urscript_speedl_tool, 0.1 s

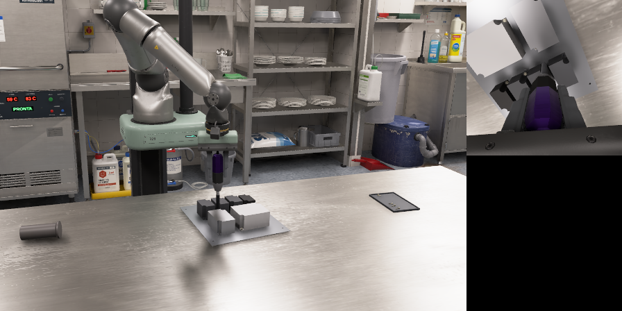R -38 445 1309, 1 100 4, -100 1 -5, 31. Base. Camera 595, 0 29 96, 100 -2 0

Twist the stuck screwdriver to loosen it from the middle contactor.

speedl(in_tool([0.000, 0.000, 0.000, 0.00, 0.00, 0.00]), a=5)
rq_move(207)
set_base([0.000, 0.000, 0.00])
